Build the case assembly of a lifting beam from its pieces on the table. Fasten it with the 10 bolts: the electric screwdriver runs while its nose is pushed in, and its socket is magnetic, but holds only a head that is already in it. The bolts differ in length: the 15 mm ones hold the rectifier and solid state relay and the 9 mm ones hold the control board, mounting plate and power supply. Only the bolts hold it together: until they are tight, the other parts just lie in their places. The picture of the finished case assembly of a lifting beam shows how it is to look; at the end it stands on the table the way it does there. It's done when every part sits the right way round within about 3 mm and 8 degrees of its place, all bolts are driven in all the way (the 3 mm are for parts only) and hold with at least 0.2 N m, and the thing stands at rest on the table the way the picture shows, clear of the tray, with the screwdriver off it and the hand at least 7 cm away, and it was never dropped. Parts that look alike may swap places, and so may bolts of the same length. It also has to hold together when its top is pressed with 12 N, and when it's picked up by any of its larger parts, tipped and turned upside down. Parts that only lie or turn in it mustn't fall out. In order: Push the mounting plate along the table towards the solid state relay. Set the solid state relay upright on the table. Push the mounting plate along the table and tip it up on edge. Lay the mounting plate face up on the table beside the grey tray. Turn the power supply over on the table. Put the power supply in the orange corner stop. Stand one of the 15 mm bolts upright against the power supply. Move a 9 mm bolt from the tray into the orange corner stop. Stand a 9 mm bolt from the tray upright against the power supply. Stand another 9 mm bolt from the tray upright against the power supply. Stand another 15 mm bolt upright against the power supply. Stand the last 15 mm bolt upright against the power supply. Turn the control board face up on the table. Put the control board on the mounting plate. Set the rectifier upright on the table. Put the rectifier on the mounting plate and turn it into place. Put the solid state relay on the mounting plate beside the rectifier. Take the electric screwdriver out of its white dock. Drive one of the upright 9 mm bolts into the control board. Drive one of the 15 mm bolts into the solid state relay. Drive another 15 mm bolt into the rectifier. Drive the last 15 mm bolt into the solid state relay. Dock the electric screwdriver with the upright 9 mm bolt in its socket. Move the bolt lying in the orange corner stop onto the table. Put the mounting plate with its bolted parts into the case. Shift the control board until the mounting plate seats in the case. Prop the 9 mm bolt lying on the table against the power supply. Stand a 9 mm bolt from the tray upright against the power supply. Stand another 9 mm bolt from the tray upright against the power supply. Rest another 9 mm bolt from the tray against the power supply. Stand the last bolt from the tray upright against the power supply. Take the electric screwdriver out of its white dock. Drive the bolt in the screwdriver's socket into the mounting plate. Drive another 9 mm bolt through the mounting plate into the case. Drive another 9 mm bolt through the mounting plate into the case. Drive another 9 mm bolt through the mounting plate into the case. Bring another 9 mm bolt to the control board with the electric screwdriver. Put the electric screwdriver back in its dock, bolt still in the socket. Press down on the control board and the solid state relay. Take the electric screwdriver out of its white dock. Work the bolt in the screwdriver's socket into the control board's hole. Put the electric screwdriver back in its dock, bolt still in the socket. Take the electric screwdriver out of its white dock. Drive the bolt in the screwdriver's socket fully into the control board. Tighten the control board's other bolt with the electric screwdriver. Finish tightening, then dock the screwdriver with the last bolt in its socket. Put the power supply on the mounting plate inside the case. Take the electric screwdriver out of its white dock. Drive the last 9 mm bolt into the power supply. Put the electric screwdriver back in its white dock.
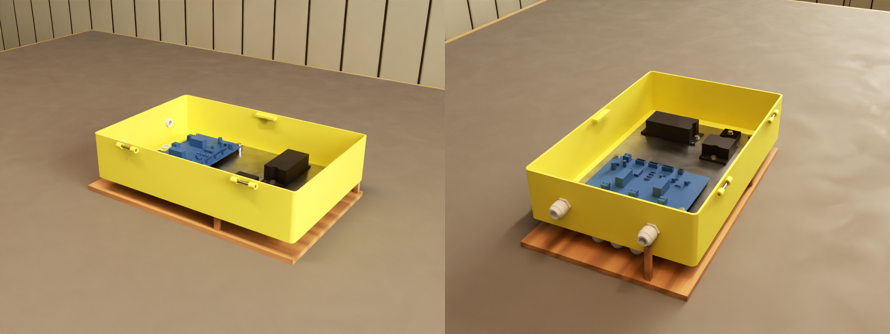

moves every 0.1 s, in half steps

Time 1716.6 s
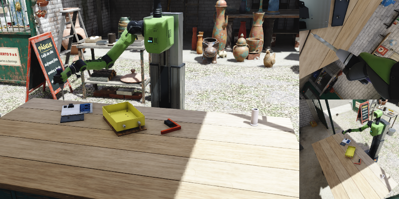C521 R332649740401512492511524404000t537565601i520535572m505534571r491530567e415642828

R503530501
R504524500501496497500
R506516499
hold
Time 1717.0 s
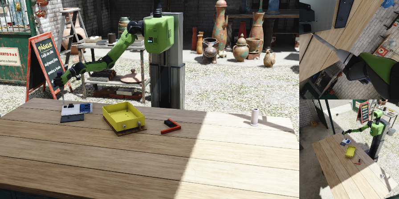C521 R332654740401512491512524404000t537566601i520535572m505534571r491530567e416643828

hold
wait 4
R504500500
hold
hold
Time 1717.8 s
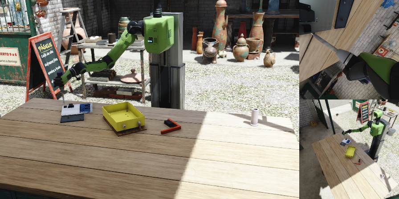C521 R332654740401512491512524404000t537566601i520535572m505534571r491530567e416643828

hold
hold
Rr498512484
Rt498505498
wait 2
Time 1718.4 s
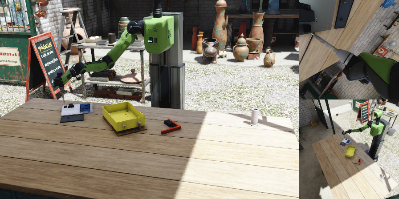C521 R332654740401512491512524404000t537565602i520535572m505534571r491530567e416643828

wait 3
Ri502509485
hold
hold
Rr499513484
hold
Rt497506497
hold
hold
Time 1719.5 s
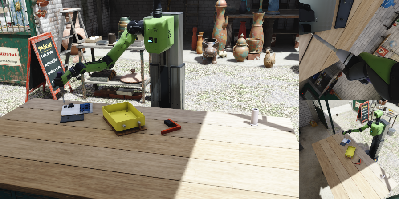C521 R332654740401512491512524404000t537565602i520535572m505534571r491530567e416643828

hold
Rm501511485
hold
hold
Rt497506496m500511485
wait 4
Rt497505497
hold
hold
Rm499511485
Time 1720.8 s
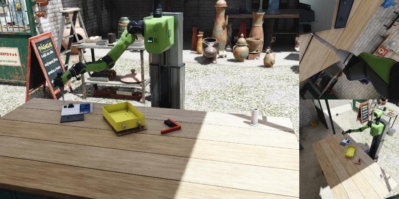C521 R332654740401512491512524404000t537566601i520535572m506534571r491530567e416643828

hold
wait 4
R509502500
R513506498
R513508498499498498500m500511485
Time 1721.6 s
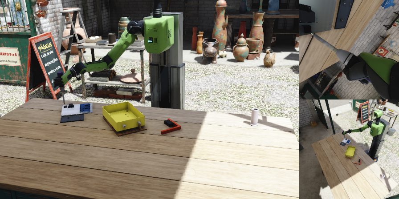C521 R332654740401513490513525404000t536566601i520535572m505534571r491530567e417644828

R509508500t497504498
R507510501501498497500
R505510502502498499500
R504510500
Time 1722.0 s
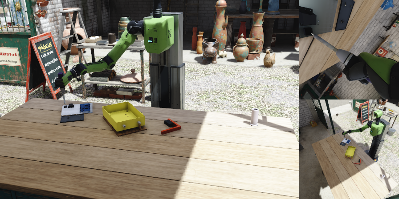C521 R333656740401513489514525404000t536565602i520535572m505534571r491530567e417644828

R504508500
R506506499
hold
hold
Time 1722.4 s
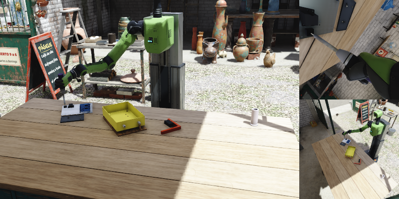C521 R333657740401512489514525404000t536565602i520535572m505534571r491530567e418644828

hold
hold
Rt498504497
hold
hold
Rt498504498
Rm501511485
hold
hold
hold
hold
hold
Rm500511486
hold
hold
hold
Rm499511485
hold
Rt497505498
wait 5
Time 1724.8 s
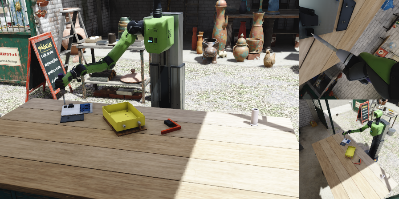C521 R333657740401513489514525404000t536565602i520535572m505534571r491530567e418644828

R507500501
R507502501
Rm500511485
R504504500r499513484
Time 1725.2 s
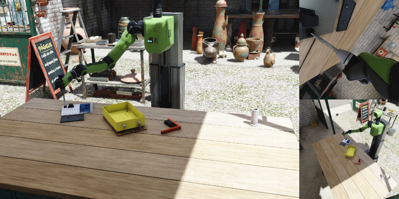C521 R333658740401513489514525404000t536565602i520535572m505534571r491530567e418644828

R504504500499498498500
hold
R505502502
R504502500
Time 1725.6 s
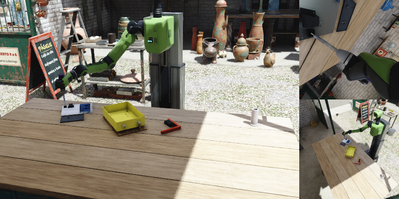C521 R333658740402512488515524404000t537565602i520535572m505534571r491530567e418645829

R504502500
hold
hold
hold
Rm501511485
Rt498506497
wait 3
Rm500511485
Rt497506496
hold
hold
Ri503508485
Rm499511485
hold
R504502500
R505504502
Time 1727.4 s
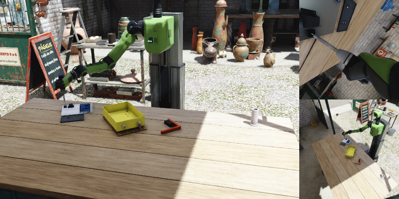C521 R333659740402512488515524404000t537565602i520535572m505534571r491530567e418645828

R505506502
R504506500
R504506500
R504506500
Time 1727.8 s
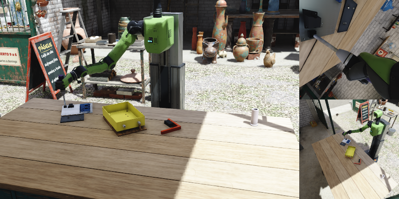C521 R333660740402513488515524404000t537565602i520535572m505534571r491530567e418645828

R502506499
R502508495504500498500t497505497
R500510491508502498500
R498510490509502500500i502509485
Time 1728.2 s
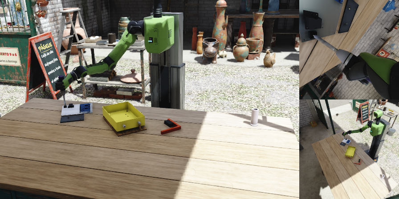C521 R333661739401513489514528405000t537565602i520535572m505534571r491530567e419645826

R497510493506500499500
Rm500511485
R496508502502500499500
hold
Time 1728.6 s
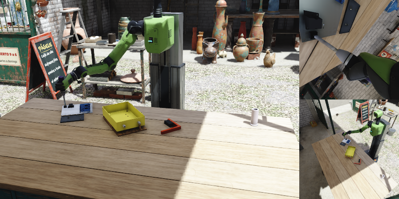C521 R334661738401512489514530406000t537565602i520535572m505534571r491530567e419646825

hold
Rm501511486r498513484
R496508500
R496508500502500499500
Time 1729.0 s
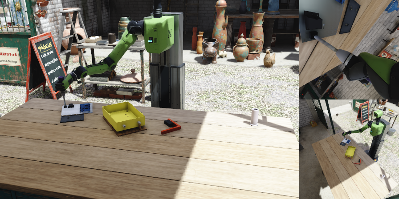C521 R334661738401512489514531406000t537565602i520535572m506534571r491530567e419646824

hold
hold
hold
Rr499513484
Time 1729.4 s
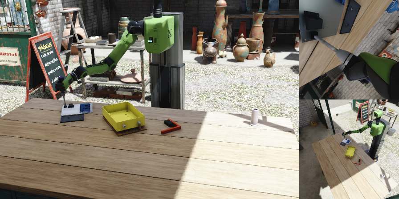C521 R334661738401512489514531406000t537565602i520535572m506534571r491530567e419646824

hold
hold
hold
R495508503m500511485
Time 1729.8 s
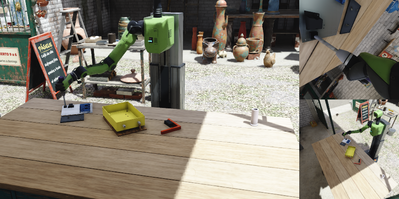C521 R334662738401512489514531406000t537565602i520535572m506534571r491530567e419646824

hold
hold
hold
hold
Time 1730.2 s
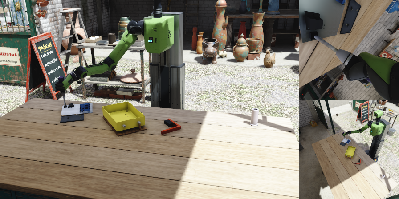C521 R334662738401512489514531406000t537565602i520535572m506534571r491530567e419646824

hold
hold
hold
hold
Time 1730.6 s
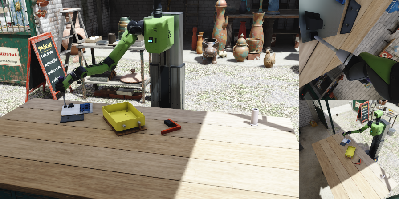C521 R334662738401512489514532406000t537565602i520535572m506534571r491530567e419646824

Rr499513484
R495506503
hold
hold
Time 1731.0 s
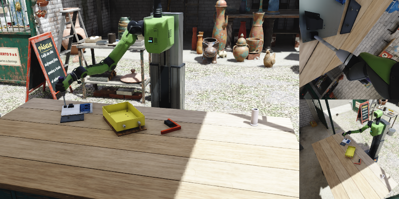C521 R334662738401512489514531406000t537565602i520535572m506534571r491530567e419646824

R495506503
hold
R495506503
hold
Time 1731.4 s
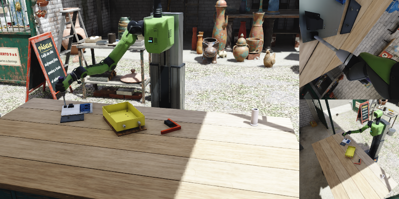C521 R333662738401512489514531406000t537565602i520535572m506534571r491530567e419646824

R495506503
hold
hold
R495506503r500513485
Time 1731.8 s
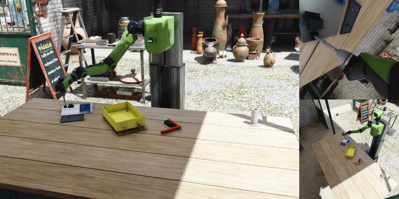C521 R333662738401513489514531406000t537565602i520535572m506534571r491530567e419646824

hold
hold
hold
hold
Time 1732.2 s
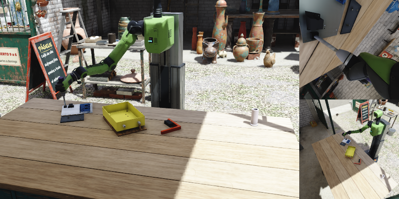C521 R333662738401513489514531406000t537565602i520535572m506534571r492530567e419646824

R496506502t498505498r499513484
hold
hold
R495506503
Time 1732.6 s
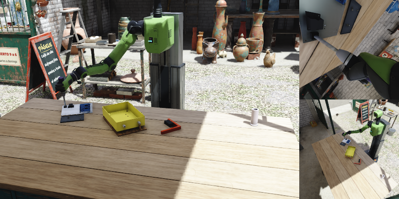C521 R333662738401512489514531406000t537565603i520535572m506534571r492530567e419646824

Rm499511486
Rr498513484
hold
R495506503
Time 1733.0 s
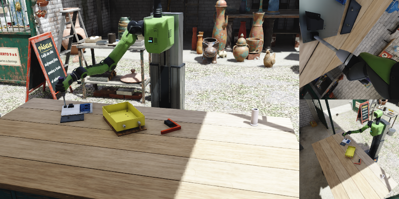C521 R333663738401512489514531406000t537565603i520535572m505534571r491529566e420646824

Rt497506496
Rm501510485r499513486
Ri503508484
hold
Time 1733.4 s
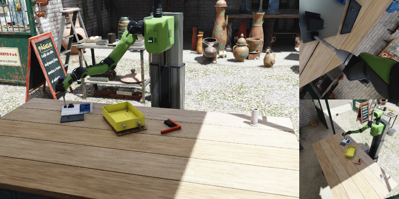C521 R333663738401512489514531406000t536565602i520535572m505534571r491529566e419646824

hold
hold
hold
R499502503
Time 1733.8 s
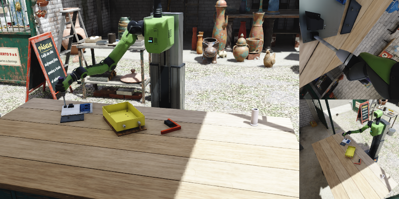C521 R333663738401512489514531406000t536565602i520535572m505534571r491529566e419646824

R501498502
R501498502r499514487
R503500501499500498500
Rm500510484
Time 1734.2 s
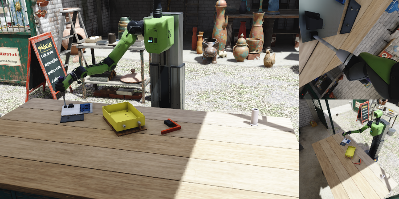C521 R334662738401512489514531406000t536565602i520535572m506534571r491530566e419646824

hold
Ri502508484
hold
hold
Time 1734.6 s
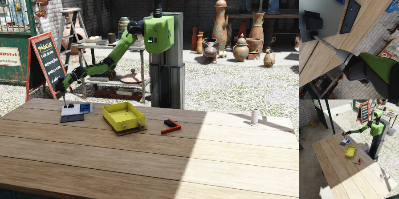C521 R333662738401512489514531406000t536565602i520535572m505534571r491530566e419646824

Rr498513486
hold
hold
hold
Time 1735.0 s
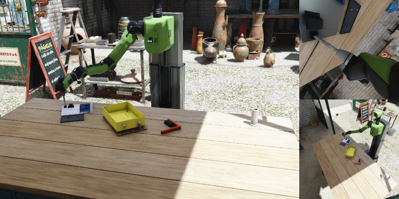C521 R333662738401512489514531406000t536565602i520535572m505534571r491530566e419646824

hold
hold
hold
Rr499514487
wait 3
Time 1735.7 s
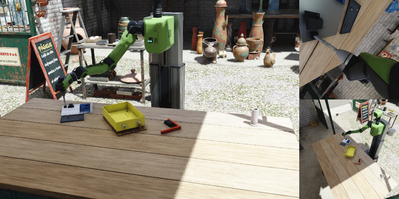C521 R333662738401512489514531406000t536565602i520535572m505534571r491530567e419646824

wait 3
Ri503508483
R501502502r498513485
R494502507497504493500
R485504511496510486500
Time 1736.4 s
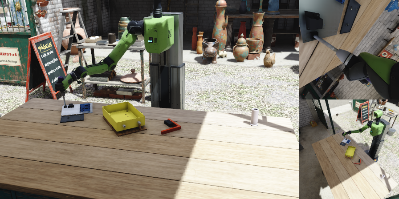C521 R332662739401514491513529405000t537565602i520535572m505534571r491530567e419646824

R480506514494514483500
R480506514494514483500t498506496
R483506510497514484500
R483508506502514486500
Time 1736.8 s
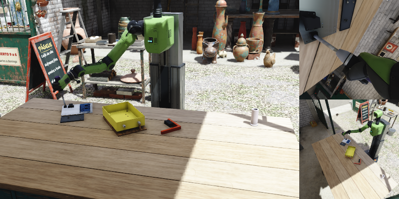C521 R328664742403524501506526404000t537565601i520535572m505534571r491530567e417644822

R484508503504514485500i502508484
R484510503506514484500r499512485
R484510503506514484500
R483510501506514484500r499512484
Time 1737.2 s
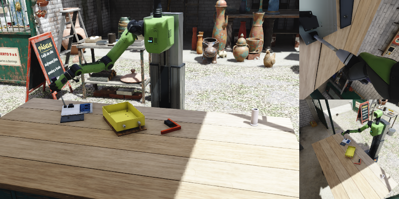C521 R325666743407534512498529404000t537565601i520535572m505534571r491530567e416642816

R486510502507512486500
R486512502507512486500
R479516503508516481500
R473520504510518475500
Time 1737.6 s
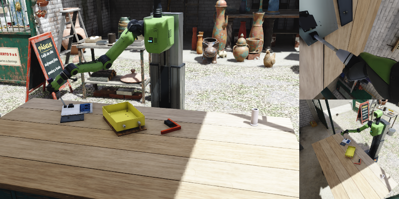C521 R321669744413543524491534407000t537565601i520535572m505534571r491530567e413638808

R481514502508512483500t497505497
R494502501503504492500
R500492500501500497500
R498488501
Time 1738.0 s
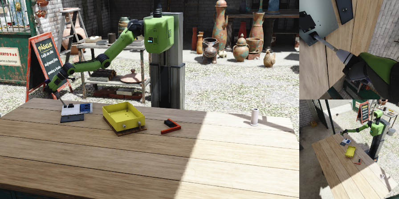C521 R319670745417547530489538408000t537566601i520535572m505534571r491530567e412635803

R496482497500500500500
R495478494t497505498
R497482493
hold
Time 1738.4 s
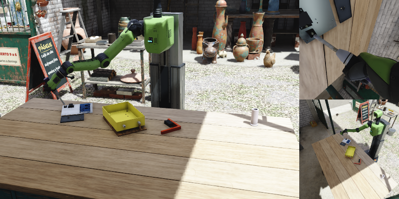C521 R317667745417547530488538408000t537565602i520535572m505534571r491530567e411633802

hold
R503498496m500511485
hold
hold
hold
hold
hold
hold
hold
hold
Rt497506496
hold
hold
hold
hold
hold
hold
hold
hold
hold
Rt498505497r499512484
hold
hold
hold
hold
hold
hold
hold
hold
Rr499512483
hold
Rt497506497
hold
hold
hold
hold
hold
hold
Rm500511486
hold
Rr499513484
hold
Ri501509485
hold
hold
hold
hold
hold
Ri502508485
hold
Rm500511485
hold
hold
hold
hold
Ri503508485
hold
hold
hold
hold
hold
hold
hold
hold
hold
hold
Rt497505497
hold
Ri502509485
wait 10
Rr498513484
hold
Rt498506497
hold
hold
hold
R503496496
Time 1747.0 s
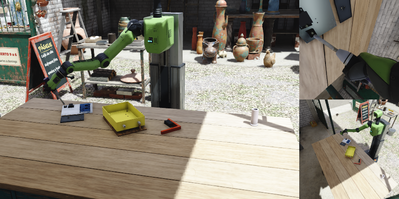C521 R317667745417546530488538408000t537565602i520535572m505534571r491530567e411633802

R504488498499500498500
R504474498499502498500
R504460500499504498500
R503446501499504498500t497506496
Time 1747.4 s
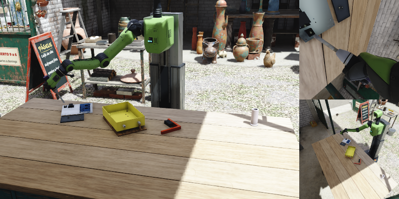C521 R318663745417546531487538408000t537565602i520535572m505534571r491530567e410633803

R501430502499506498500r499513484
R502416504499508498500
R502414504499508498500
R503422505499506498500
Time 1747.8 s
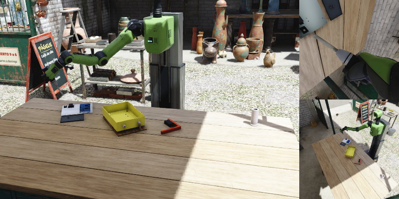C521 R318647746419546535482538409000t537565601i520535572m505534571r491530567e407629802

R504434503499504498500
R503450501
R502470499499502498500
hold
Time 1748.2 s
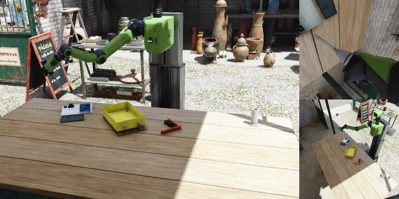C521 R318637747420546537480538410000t537565601i520535572m505534571r491530567e405626801

R502496499t497506497
hold
hold
B500500501
R505498491499498498500 B500500506
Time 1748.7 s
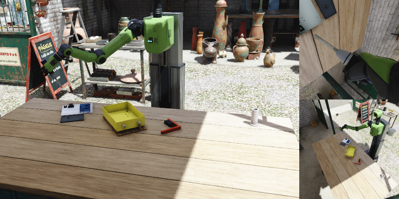C521 R318637747420547538480538410000t537565602i520535572m505534571r491530567e405626801

R510498480499496498500 B500500515
R517496461496492497500 B500500526
R525496446496488497500 B500500536
R531498439498486496500 B500500545
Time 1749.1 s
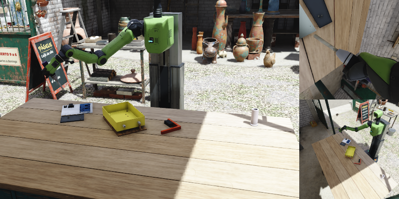C521 R326637728416547528490537408000t537565602i520535572m505534571r491530567e409626790

R533498443498486496500 B500500553
R534496446496488497500 B500500561
R534496451496488497500 B500500568
R535496457498490496500r499513485 B500500574
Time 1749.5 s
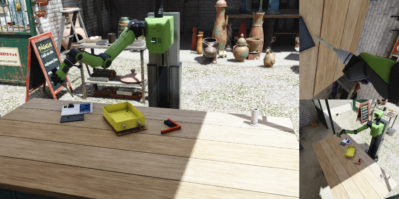C521 R352637687413549505515536408000t537565602i520535572m505534571r491530566e420626766

R535496461498490496500 B500500579
R532498469498492496500 B500500583
R527496478498494496500 B500500584
R520496486499496498500 B500500585
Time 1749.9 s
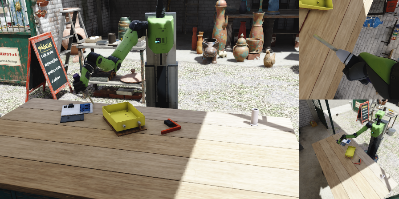C521 R394637647416550480541535416000t536565602i520535572m505534571r491529566e439625742

R514496493499496498500 B500500585
Ri502508484 B500500583
R503498501 B500500580
R494498505501502497500 B500500576
